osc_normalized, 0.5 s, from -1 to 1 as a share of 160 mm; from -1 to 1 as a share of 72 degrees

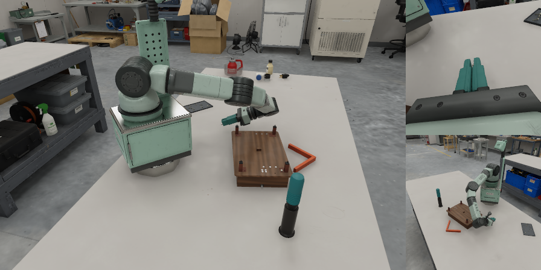R -81 383 51, -51 -77 -39, -83 55 0, 5. Camera 920 -245 697, -76 39 -52, 46 89 -2

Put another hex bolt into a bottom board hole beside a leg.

[0.579, 0.136, 0.282, 0.181, -0.151, -0.168, 1.00]
